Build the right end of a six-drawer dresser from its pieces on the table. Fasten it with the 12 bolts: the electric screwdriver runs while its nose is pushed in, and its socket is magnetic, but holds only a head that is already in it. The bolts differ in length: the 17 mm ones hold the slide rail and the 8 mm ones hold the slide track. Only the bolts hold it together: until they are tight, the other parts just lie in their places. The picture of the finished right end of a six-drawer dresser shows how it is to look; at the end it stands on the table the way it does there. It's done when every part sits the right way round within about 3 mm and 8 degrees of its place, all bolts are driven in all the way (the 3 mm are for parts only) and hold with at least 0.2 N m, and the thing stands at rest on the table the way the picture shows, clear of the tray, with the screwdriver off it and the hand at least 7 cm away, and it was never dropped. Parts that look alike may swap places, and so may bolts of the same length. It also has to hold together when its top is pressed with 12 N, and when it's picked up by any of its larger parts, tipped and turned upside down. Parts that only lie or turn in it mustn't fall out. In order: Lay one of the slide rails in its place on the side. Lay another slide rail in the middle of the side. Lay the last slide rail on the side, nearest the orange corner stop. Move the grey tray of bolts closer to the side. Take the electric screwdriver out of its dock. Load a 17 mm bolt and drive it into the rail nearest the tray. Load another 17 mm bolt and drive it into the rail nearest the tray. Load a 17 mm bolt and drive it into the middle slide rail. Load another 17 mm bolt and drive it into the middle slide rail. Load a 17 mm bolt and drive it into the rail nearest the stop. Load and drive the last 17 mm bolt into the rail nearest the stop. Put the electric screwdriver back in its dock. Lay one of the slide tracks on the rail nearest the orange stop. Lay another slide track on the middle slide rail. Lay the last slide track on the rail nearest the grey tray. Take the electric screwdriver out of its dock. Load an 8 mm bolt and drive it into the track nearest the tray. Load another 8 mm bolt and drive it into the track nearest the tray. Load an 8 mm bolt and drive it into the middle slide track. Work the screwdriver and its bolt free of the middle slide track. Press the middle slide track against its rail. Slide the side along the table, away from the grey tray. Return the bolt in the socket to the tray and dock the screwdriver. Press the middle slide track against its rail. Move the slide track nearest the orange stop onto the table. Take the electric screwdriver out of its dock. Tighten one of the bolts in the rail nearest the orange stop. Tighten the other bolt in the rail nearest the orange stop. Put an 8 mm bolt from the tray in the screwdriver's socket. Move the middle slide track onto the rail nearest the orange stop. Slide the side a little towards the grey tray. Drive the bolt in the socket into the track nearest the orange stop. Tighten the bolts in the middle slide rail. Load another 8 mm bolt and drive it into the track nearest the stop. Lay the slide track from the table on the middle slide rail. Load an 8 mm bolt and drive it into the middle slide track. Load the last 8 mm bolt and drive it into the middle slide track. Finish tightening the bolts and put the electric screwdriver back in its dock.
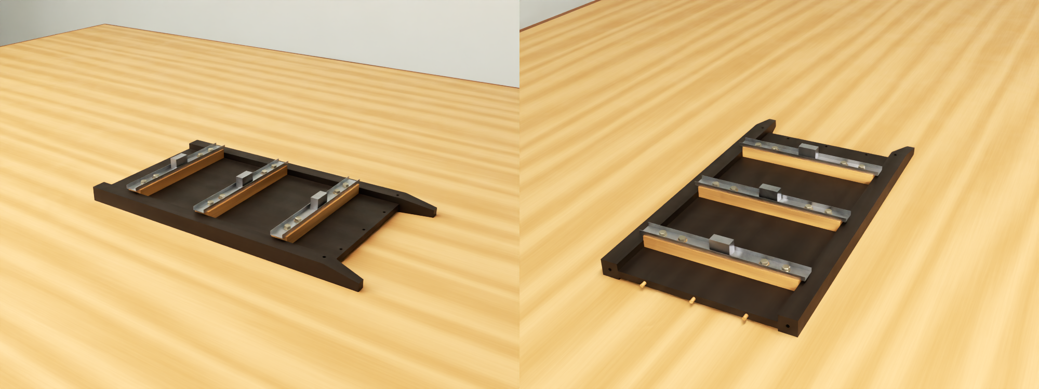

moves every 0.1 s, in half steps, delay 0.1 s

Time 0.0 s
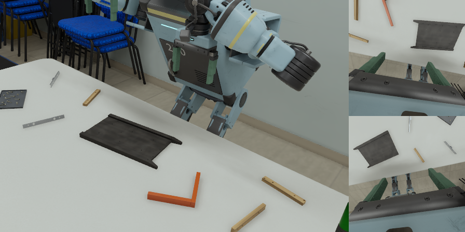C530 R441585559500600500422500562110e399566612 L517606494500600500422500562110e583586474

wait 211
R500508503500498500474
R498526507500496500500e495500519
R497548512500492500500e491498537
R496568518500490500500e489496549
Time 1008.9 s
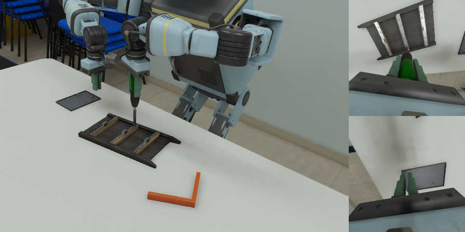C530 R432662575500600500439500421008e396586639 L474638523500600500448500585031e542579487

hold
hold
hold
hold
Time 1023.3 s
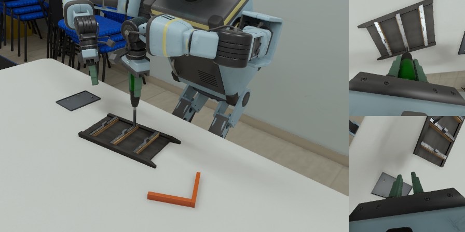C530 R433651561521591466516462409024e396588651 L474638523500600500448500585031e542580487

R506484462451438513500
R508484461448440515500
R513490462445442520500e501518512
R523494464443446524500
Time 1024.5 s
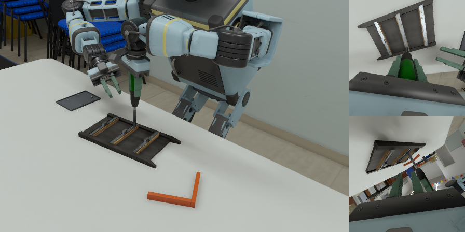C530 R457649541549536421587472541024e397608652 L474638523500600500448500585031e542580487

R547510479459488525500
R539514472471492518500
R533516464483496511500
R526520462
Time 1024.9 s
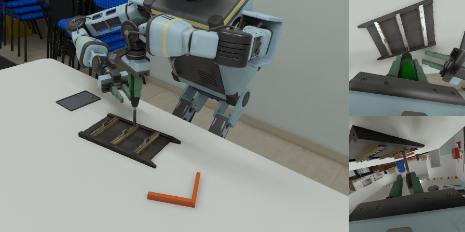C530 R466652535551522417585498552024e401627649 L474638523500600500448500585031e542580487

R520520461497500500500
R518518465
R515514473e516518475
R509508488
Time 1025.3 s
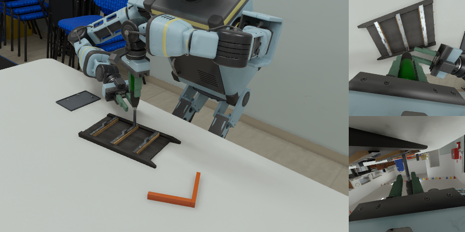C530 R471656528551521417585500552024e405636641 L474638523501600500448500585031e542580487

hold
R500502500
hold
R500500500
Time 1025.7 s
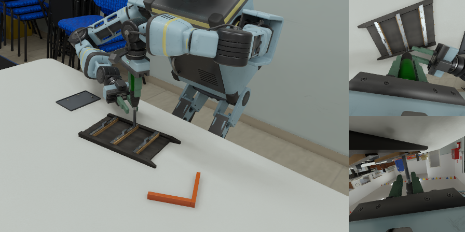C530 R472656527551521417585500552024e407637640 L474638523500600500448500585031e542580487

hold
hold
hold
hold
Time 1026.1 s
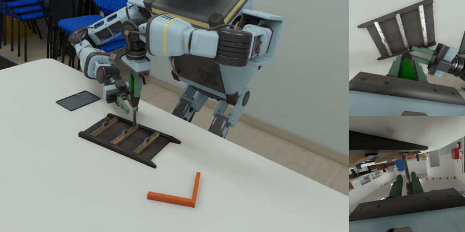C530 R472656527551521417585500552024e407637640 L474638523500600500448500585031e542580487

hold
hold
hold
hold
